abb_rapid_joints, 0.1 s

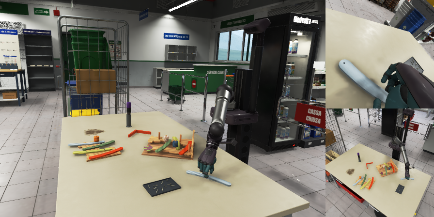R joints -48 77 0 40 -16 26 24, 584 571 9, 1 2 -100, 81 59 2, 23, tips 16 21 106, 16 73 108, 6 43 74, -10 40 66, -21 39 59. Torso joints 644. Base. Camera 1199 1416 573, -38 -90 -22, -92 38 3
MoveAbsJ [-48.1,77.5,-0.2,39.5,-15.6,26.1,23.9], vmax, fine, tool0;
g_MoveTo 22.9;
Set_thumb [16.4,20.5,106.2];
Set_index [16.4,73.3,107.7];
Set_middle [6.2,43.5,74.5];
Set_ring [-10.2,39.9,66.2];
Set_little [-21.0,38.9,59.4];
Set_torso [643.8];
Set_base [0.0,0.0,0.0];

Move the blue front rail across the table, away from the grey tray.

MoveAbsJ [-48.1,78.8,-0.4,38.9,-15.6,25.4,24.2], vmax, fine, tool0;
g_MoveTo 23.1;
Set_thumb [16.6,20.4,106.3];
Set_index [16.4,73.6,107.8];
Set_middle [6.2,43.5,74.6];
Set_ring [-10.1,39.9,66.4];
Set_little [-21.0,39.0,59.0];
Set_base [-0.1,-0.1,0.0];
